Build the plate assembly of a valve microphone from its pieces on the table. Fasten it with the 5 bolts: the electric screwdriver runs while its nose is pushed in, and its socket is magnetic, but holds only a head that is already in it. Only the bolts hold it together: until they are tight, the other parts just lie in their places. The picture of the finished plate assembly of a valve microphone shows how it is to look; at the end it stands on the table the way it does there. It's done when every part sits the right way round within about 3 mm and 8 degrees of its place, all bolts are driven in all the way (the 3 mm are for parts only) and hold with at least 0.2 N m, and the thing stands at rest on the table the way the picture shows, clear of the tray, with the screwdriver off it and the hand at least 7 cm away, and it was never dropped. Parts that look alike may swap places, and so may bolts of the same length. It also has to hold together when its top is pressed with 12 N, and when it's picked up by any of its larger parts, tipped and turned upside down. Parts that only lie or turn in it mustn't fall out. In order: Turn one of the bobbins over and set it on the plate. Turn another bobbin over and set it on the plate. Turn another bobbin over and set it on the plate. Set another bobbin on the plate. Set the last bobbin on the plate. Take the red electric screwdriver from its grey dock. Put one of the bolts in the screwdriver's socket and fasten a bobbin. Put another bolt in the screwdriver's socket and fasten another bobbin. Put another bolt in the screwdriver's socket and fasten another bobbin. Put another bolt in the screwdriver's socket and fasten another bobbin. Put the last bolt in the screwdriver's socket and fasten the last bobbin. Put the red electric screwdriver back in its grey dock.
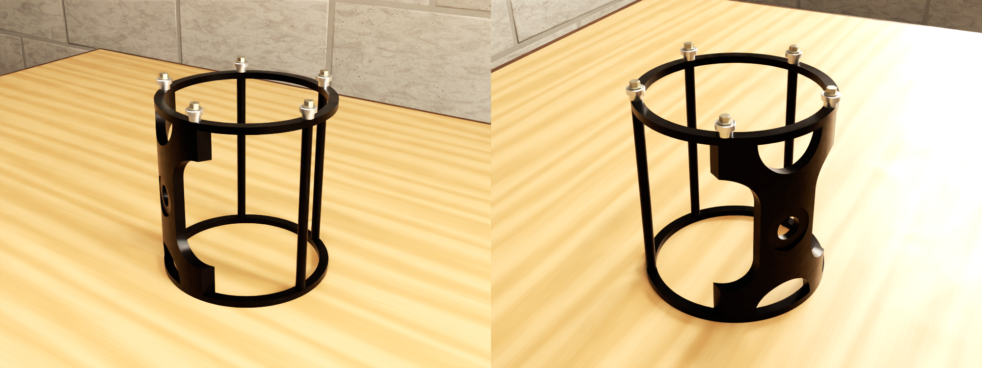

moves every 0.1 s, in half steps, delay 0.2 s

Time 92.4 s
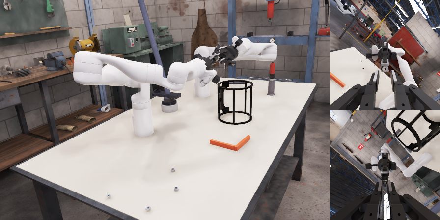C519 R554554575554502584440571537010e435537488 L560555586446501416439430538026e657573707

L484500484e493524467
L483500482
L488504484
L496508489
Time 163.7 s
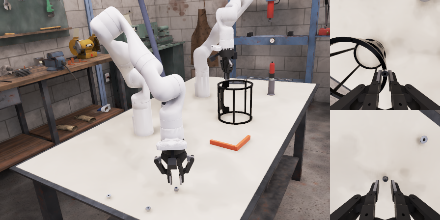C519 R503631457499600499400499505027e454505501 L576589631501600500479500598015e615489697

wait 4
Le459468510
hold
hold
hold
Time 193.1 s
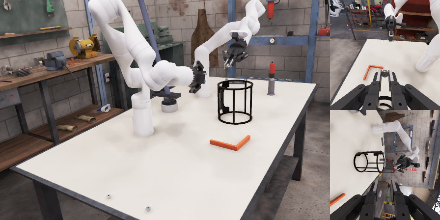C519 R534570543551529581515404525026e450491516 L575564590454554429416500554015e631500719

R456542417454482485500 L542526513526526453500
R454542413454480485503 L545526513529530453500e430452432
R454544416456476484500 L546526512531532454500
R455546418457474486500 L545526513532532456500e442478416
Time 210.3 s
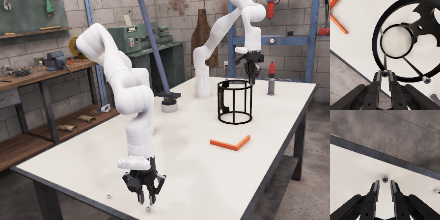C519 R480631433499600500403499524026e442517495 L601589599501600499479501598015e605491676

R500500500500500500503
R500506500500500500503 L499492498
R499514503500500500497 L500486500
R499522503 L503474505
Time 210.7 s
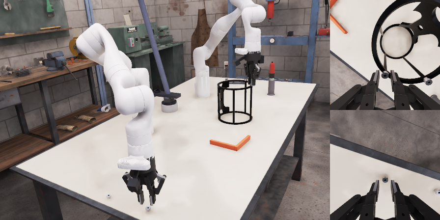C519 R480631433499600499403499524029e442517495 L601590599500600500479500598025e605491676

R499522503 L507464512500498500503
R498518501 L516462528500492500500
R498514501 L524470546501490502507
R498508501 L537482564501486502500
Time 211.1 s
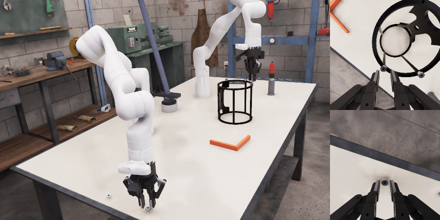C519 R480636434499600500403499524023e442519494 L603583602501600499477501597029e603488679

R501504502 L539490575500484500503
R500502500 L543494582500482500500
R500500500500500500485 L545494582500482500504
L545494582500482500500
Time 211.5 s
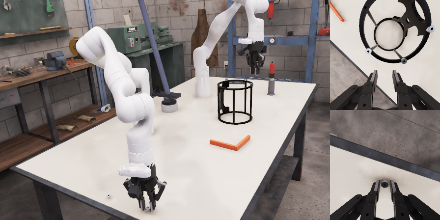C519 R480637434499600500403499524023e442519494 L611580617501600499466501594035e603482694

L545492582501482502505
L549492585501482502500
L551494584500480500503
L547494581497482502500
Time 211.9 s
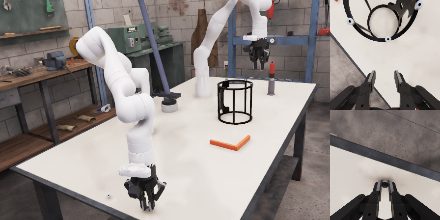C519 R480637434499600500403499524015e442519494 L621579635500600500453501588043e599477708

L543496582490482503504
L541498578482482506500e474486579
L539498575475482510504
L541498575472484512500
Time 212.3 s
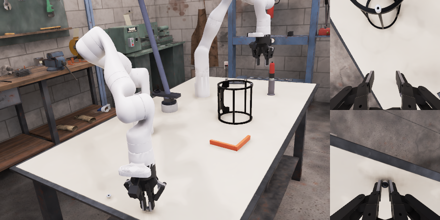C519 R480637434499600500403499524015e442519494 L631578652499600492442506581049e593473722

L542496573469484511500
L542496573468484512500
L543496574465484516500
L545500578464484518500
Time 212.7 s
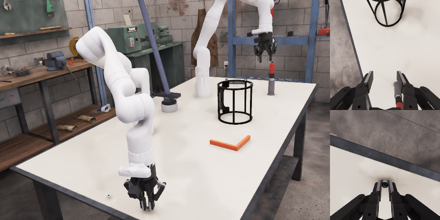C519 R480637434499600500403499524015e442519494 L640577668493595470431518571053e589473740

L546500580463484519504
L544502581463484519500
L546500580464484521500
L545500578463486524500
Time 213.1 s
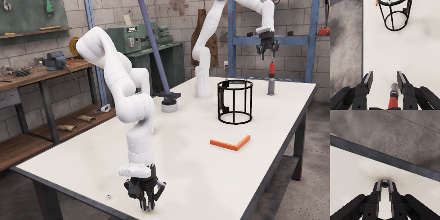C519 R480637434499600500403499524015e442519494 L649576685487582445421525556056e594482761

L546500580463488524500
L543504579464488525500
L541508575464490525500
L537518564464492525503
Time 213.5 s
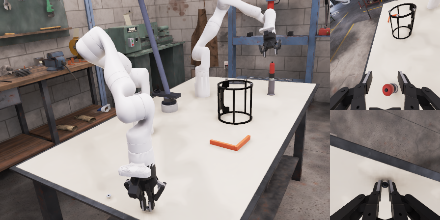C519 R480637434499600500403499524015e442519494 L659576702482562423412525540057e602499782

L528534548465492527500
L517556529466494529497
L510576513466496529500
L503590501467496526500
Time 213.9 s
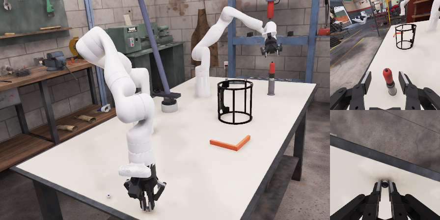C519 R480637434499600500403499524015e442519494 L666582714478536409406517529058e611523796

L500592496467496526500
L500584500470498524500
L500572500477500520500
L500554500485500513500
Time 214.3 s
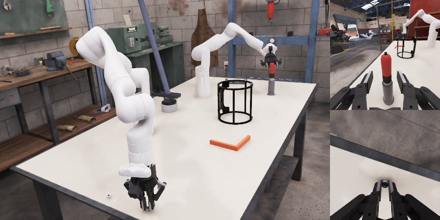C519 R480637434499600500403499524015e442519494 L666601715477509403403504524054e619553802

L500536500
L500518500498500501500
hold
hold
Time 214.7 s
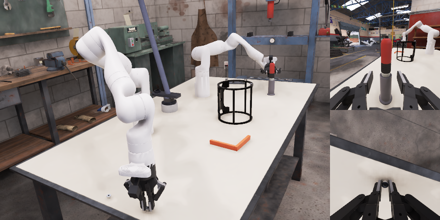C519 R480637434499600500403499524015e442519494 L666609715476501403403501524054e621565802

L500500500500500500500
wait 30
R500494500
R500486500
R507474508
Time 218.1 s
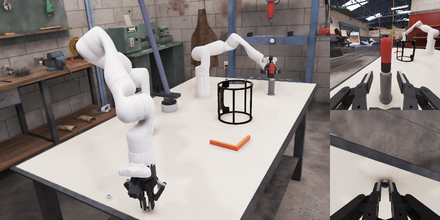C519 R480637434499600500403499524015e442519494 L666609715476500403403500524054e621565802

R514466520500498500500
R527464540500496500500
R536468558501494502500
R546472572501494502500
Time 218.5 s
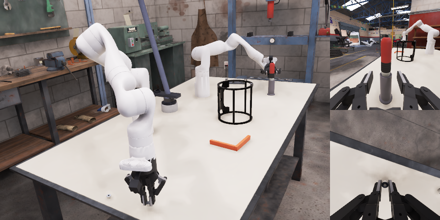C519 R482631437499600499403499523015e443513497 L666609715476500403403500524054e621565802

R552470578500494500500
R554470582502492499500
R552472583502492499500
R551472584502494499500
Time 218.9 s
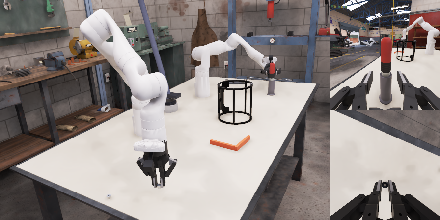C519 R492625453499600499402499519015e447502505 L666609715476500403403500524054e621565802

R553470585500494500500
R553470585500492500500e522462538
R552470583502492499500
R551472581502494499500
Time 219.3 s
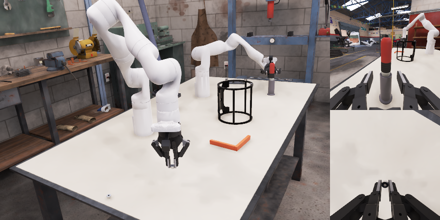C519 R503619471499600499401499514015e452492513 L666609715476500403403500524054e621565802

R552472578502494499500
R553474580501492502500
R555474584500492500500
R553476585500492500500
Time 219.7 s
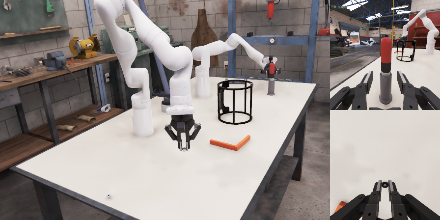C519 R514612488499600499400499509015e459485521 L666609715476500403403500524054e621565802

R552476583502494499500
R552474583502494499500
R552472586502492499500
R552472586500492500500
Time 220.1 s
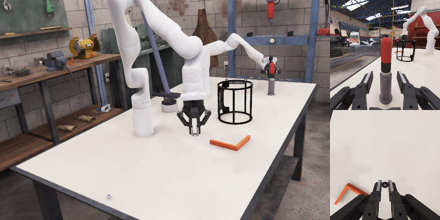C519 R526607506499600499400499503015e466480529 L666609715476500403403500524054e621565802

R550474582501494502500
R550472579501494502500
R554472577502492499500
R556474581502492499500
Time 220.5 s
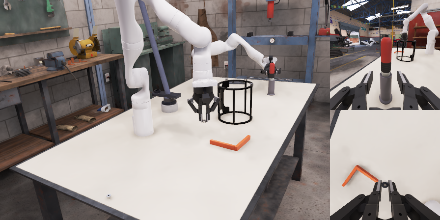C519 R537601525499600499400499498015e473476537 L666609715476500403403500524054e621565802

R554474582500494500500
R552472583500494500500
R553474580500492500500
R551474581500492500500
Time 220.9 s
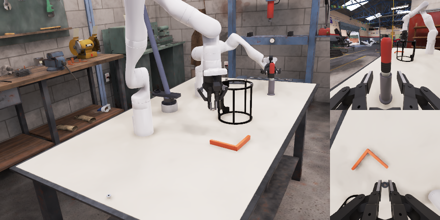C519 R549595542499600499400499493015e481475542 L666609715476501403403500524054e621565802

R551474584502492499500
R550474582502494499500e547508510
R551474581501494502500
R552474583500492500500
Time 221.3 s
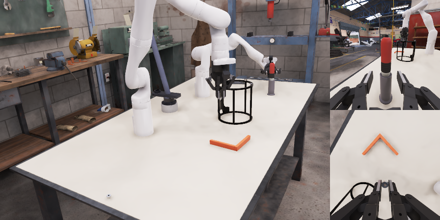C519 R560589560499600499401499487015e490476545 L666609715476501403403500524054e621565802

R553474585500492500500
R550476579500494500500
R549480573500494500500
R538492559500494500500
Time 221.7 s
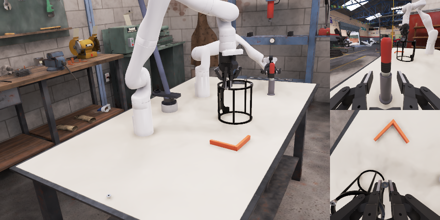C519 R571584578499600500402499482015e503478550 L666609715476501403403500524054e621565802

R528504544
R517518525
R507526512
R499524503
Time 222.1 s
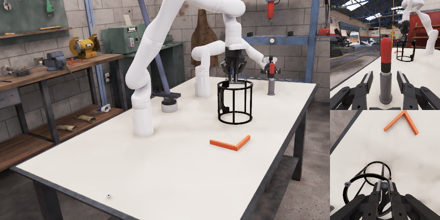C519 R579583590498600499402498479015e512482554 L666609715476501403403500524054e621565802

R500516500
hold
hold
hold
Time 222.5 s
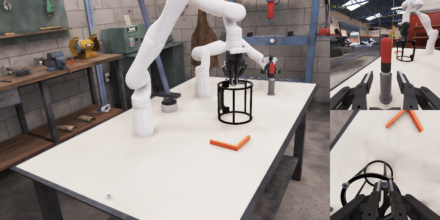C519 R579587591499600499402499479015e514483553 L666609715476500403403500524054e621565802

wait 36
R500504500
R499508498
R499508498
R500508500
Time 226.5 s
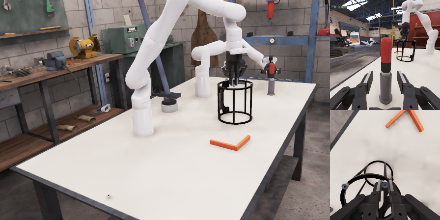C519 R579588591499600499402499479015e514483553 L666609715476500403403500524054e621565802

R500508500
R500508500
R499508498
R499508498
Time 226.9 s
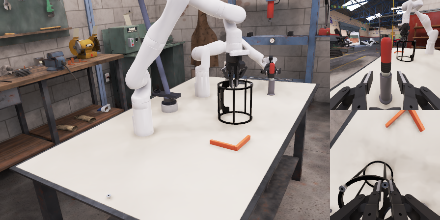C519 R579589590499600499402499479015e514483553 L666609715476500403403500524054e621565802

R497510499
hold
hold
hold
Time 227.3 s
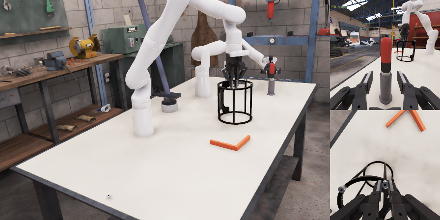C519 R579590590499600499402499479015e514483553 L666609715476500403403500524054e621565802

hold
hold
Re497496511
hold
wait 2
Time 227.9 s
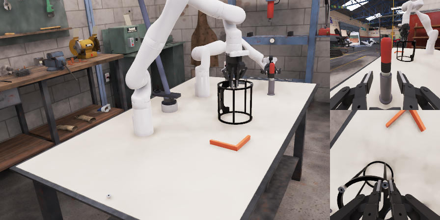C519 R579590590499600500402499479015e513482555 L666609715476500403403500524054e621565802

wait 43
R499510498500498500514
R499510498500498500510
hold
hold
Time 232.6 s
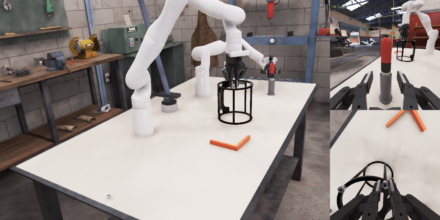C519 R579591590499600499402499479030e514482554 L666609715476500403403500524054e621565802

R499498503
R499492503
R500484500
R496474493500502500500
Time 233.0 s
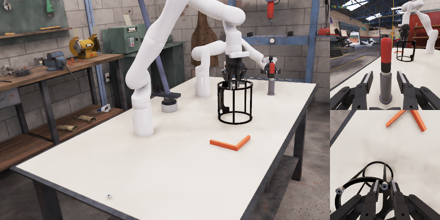C519 R579591590499600499402499479025e514482554 L666609715476500403403500524054e621565802

R493468483
R484476465500504500500
R474492443500508500500
R463510429501510502500
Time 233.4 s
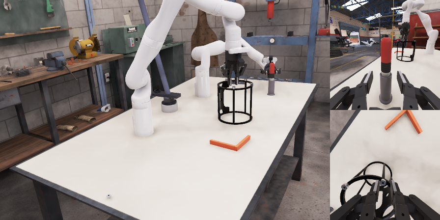C519 R577585586500600499402500480025e508480554 L666609715476500403403500524054e621565802

R460518419500510500500
R457524414500510500500
R456524412500510500500
R453524411500510500500
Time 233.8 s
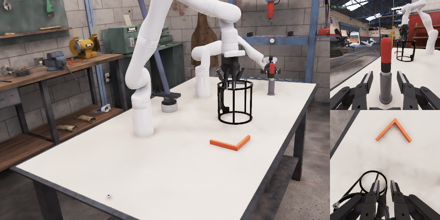C519 R569588570499600499401499487025e498477549 L666609715476500403403500524054e621565802

R453524411500510500500
R452524412500510500500
R448522414500510500500
R442520420500510500500
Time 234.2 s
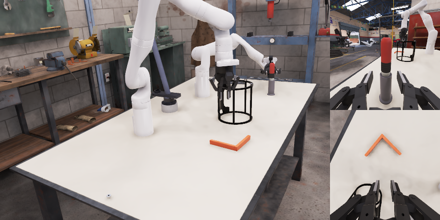C519 R559594550500600500400499495025e488476544 L666609715476500403403500524054e621565802

R438520429500510500500
R430520434498510501500
R423518438498510501500
R421516439500512500500
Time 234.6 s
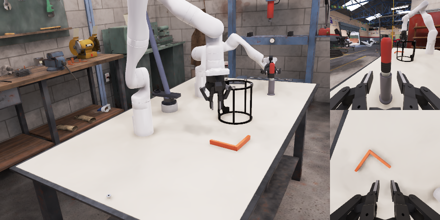C519 R545598534499600500400499502025e479474542 L666609715476500403403500524054e621565802

R422516441500512500500e450496497
R422516441500510500500
R426516439500510500500
R425516437500510500500
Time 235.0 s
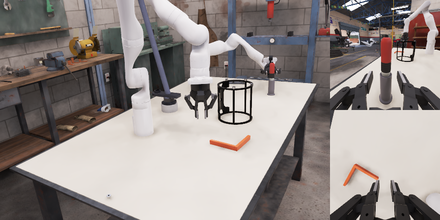C519 R528602521500600500401500510025e468473542 L666609715476500403403500524054e621565802

R426516439500510500500
R426518439498510501500
R426520439498510501500
R427522438500510500500
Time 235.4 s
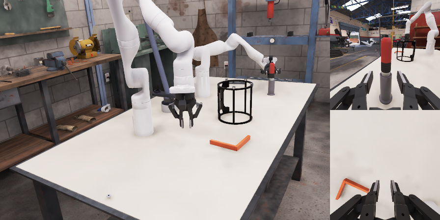C519 R512605508499600500402500518025e459474540 L666609715476500403403500524054e621565802

R425522437500512500500
R426522439500510500500
R426520439498510501500
R424522440498510501500
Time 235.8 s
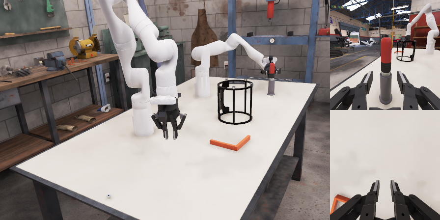C519 R496610494500600500403500525025e451477535 L666609715476500403403500524054e621565802

R424520440498510501500
R424520440500510500500
R425518437500512500500
R422520437501512502500
